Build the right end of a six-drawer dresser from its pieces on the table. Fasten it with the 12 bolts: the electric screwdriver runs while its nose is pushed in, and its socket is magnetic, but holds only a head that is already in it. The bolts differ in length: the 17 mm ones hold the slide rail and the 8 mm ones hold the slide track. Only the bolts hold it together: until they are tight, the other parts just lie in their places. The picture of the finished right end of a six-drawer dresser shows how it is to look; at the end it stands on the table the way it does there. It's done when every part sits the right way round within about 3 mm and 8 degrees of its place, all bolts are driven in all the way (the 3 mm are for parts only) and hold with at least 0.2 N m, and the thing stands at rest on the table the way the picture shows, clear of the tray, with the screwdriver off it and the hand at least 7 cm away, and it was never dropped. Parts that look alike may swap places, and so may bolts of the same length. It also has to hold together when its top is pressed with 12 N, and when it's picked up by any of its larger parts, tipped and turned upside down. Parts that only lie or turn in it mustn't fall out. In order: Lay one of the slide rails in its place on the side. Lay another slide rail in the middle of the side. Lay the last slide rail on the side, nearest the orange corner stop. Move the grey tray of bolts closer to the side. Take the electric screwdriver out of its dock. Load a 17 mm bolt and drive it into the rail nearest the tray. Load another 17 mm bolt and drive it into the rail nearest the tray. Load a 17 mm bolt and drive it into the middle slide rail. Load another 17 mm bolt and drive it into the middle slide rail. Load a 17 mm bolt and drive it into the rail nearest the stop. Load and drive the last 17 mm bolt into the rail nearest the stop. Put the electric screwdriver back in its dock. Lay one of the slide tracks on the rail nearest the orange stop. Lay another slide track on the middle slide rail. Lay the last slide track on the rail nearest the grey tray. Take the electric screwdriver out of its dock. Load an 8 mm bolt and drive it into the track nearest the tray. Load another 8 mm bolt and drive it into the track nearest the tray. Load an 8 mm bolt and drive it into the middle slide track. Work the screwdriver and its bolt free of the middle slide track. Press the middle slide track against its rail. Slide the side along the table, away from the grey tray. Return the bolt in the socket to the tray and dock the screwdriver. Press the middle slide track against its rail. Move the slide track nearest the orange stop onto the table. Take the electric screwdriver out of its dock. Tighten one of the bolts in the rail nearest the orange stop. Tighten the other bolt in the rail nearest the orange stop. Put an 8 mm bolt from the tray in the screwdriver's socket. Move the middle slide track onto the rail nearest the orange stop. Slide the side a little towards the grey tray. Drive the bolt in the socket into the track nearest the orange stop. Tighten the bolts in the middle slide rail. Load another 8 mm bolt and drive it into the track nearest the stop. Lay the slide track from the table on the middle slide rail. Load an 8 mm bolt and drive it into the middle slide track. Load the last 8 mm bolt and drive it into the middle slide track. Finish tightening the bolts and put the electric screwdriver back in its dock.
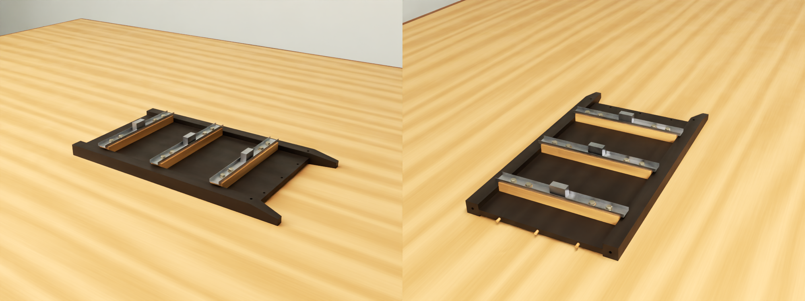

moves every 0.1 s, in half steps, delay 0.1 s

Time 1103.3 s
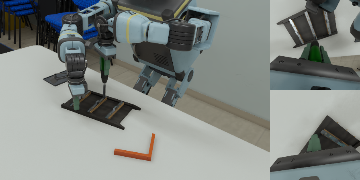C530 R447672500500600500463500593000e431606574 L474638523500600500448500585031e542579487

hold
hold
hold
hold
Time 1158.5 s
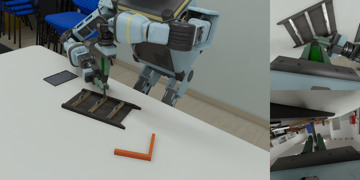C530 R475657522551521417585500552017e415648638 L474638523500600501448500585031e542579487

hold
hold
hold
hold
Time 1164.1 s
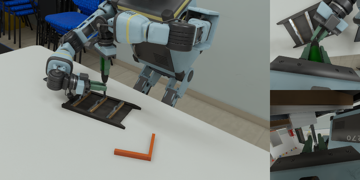C530 R476657525596520520480500598019e426633590 L474638524500600501448499585031e542579487

hold
hold
hold
hold
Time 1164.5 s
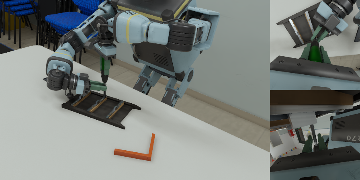C530 R476657525596520520480500598019e426633590 L474638524500600501448499585031e542579487

hold
hold
hold
hold
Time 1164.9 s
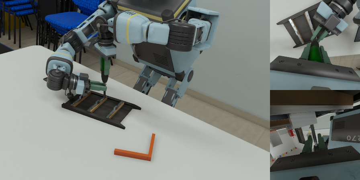C530 R476657525596520520480500598019e426633590 L474638524500600501448499585031e542579487

hold
hold
hold
hold
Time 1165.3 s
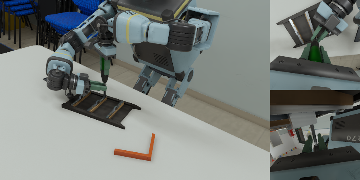C530 R476657525596520520480500598019e426633590 L474638524500600501448499585031e542579487

hold
hold
hold
hold
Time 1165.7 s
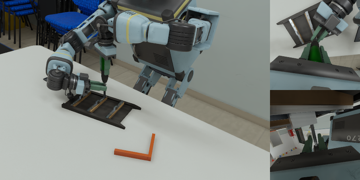C530 R476657525596520520480500598019e426633590 L474638524500600501448499585031e542579487

hold
hold
hold
hold
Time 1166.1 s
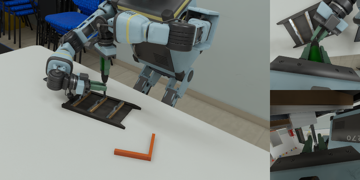C530 R476657525596520520480500598019e426633590 L474638524500600501448499585031e542579487

hold
hold
hold
hold
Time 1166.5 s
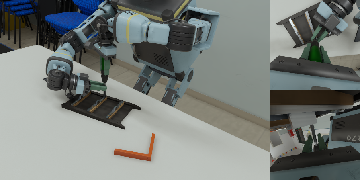C530 R476657525596520520480500598019e426633590 L474638524500600501448499585031e542579487

hold
hold
hold
hold
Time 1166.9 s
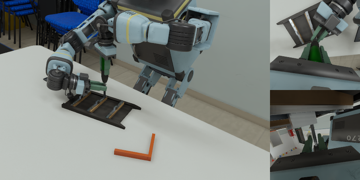C530 R476657525596520520480500598019e426633590 L474638524500600501448499585031e542579487

hold
hold
hold
hold
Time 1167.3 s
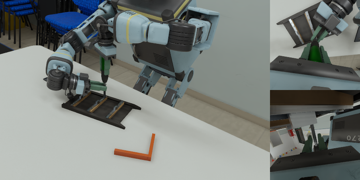C530 R476657525596520520480500598019e426633590 L474638524500600501448499585031e542579487

hold
hold
hold
hold
